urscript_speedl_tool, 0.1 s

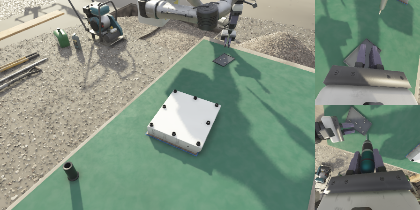R 453 559 1294, 0 100 0, -2 0 -100, 31. L 482 767 1372, -19 47 -86, -98 0 22, 14. Base. Camera 878, 0 70 71, 100 1 0

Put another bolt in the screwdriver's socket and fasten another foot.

speedl(in_tool([-0.109, 0.204, 0.028, 0.01, 0.02, 0.26]), a=5) # right
rq_move(255) # right
speedl(in_tool([-0.036, -0.004, -0.001, -0.07, -0.57, 0.07]), a=5) # left
rq_move(228) # left
set_base([0.000, 0.000, 0.00])
